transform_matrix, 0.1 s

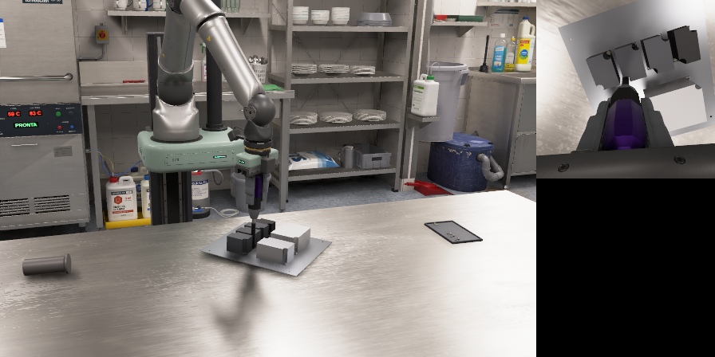R 511 115 152, -5 -2 -100, -53 85 1, 31. Base. Camera 1755 -285 595, -90 31 -29, 32 95 2
matrix: -0.848 -0.528 -0.051 0.511 -0.528 0.849 -0.023 0.115 0.055 0.008 -0.998 0.152; gripper: 0.031
base: 0.000 0.000 0.000

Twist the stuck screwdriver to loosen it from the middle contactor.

matrix: -0.848 -0.527 -0.054 0.510 -0.528 0.849 -0.007 0.115 0.049 0.023 -0.999 0.158; gripper: 0.021
